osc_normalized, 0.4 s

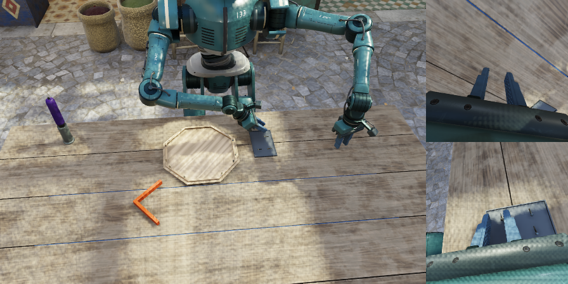R 334 149 67, -5 72 -69, 100 4 -2, 24. L 494 420 113, 0 0 -100, 34 -94 0, 30. Base. Camera 1289 -153 1064, -66 6 -75, 9 100 0

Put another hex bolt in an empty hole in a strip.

[0.011, 0.064, -0.122, 0.071, -0.020, 0.017, 0.56, 0.000, 0.000, 0.000, 0.000, 0.000, 0.000, 0.46, 0.000, 0.000, 0.000]
